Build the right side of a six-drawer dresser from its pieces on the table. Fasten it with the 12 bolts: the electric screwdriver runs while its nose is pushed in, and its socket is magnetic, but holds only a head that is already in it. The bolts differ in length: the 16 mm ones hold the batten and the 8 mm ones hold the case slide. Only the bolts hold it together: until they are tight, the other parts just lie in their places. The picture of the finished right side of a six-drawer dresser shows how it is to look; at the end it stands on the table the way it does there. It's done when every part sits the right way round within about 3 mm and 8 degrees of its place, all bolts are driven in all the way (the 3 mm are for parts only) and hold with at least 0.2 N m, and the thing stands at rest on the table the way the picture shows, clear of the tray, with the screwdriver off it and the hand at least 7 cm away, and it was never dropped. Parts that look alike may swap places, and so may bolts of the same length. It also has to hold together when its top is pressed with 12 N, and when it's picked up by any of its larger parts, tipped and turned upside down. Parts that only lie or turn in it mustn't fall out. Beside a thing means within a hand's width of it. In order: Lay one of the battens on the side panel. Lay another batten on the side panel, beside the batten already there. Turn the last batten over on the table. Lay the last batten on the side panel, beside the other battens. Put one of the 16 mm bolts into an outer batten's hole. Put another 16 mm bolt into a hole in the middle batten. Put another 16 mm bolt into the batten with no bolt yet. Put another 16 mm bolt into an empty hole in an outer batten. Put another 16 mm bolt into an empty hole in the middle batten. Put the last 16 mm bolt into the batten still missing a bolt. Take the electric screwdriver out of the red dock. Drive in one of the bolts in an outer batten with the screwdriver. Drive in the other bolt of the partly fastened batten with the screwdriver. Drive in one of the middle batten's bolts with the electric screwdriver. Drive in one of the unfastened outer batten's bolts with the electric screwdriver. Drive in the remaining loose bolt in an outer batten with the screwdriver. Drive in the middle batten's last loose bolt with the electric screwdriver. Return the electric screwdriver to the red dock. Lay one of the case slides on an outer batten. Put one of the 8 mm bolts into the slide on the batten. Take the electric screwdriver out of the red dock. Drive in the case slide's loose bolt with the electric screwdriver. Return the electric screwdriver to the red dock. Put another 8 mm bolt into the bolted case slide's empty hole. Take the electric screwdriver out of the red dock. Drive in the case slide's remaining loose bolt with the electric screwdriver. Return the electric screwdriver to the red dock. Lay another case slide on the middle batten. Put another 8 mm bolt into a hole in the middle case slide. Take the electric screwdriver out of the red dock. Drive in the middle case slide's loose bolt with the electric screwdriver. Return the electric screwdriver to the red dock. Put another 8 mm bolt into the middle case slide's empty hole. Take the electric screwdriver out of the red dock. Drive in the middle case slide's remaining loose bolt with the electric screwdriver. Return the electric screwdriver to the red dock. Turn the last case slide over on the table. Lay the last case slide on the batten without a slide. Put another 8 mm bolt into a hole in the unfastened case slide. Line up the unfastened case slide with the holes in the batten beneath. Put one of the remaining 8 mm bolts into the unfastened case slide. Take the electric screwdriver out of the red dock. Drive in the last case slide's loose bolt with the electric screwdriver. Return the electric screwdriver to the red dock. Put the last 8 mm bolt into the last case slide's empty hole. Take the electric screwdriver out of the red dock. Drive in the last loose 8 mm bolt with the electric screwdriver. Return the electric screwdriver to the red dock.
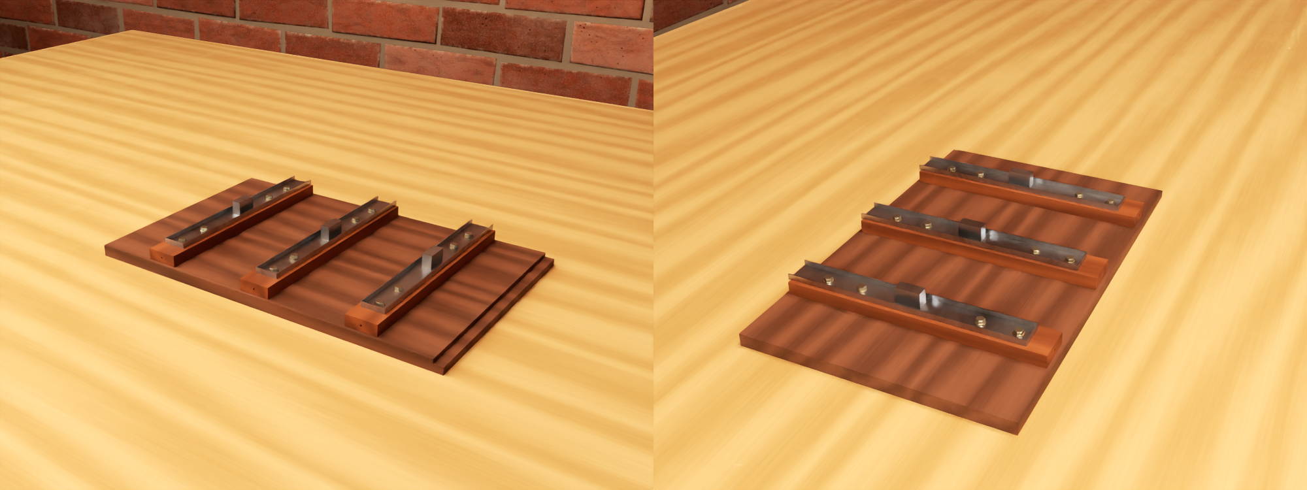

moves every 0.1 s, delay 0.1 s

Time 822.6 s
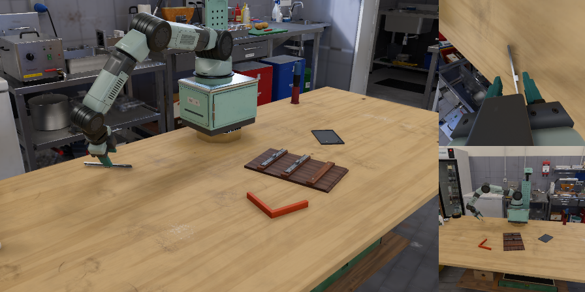C523 R410651570507582557489557419046e450546574

R500503500
hold
hold
hold
hold
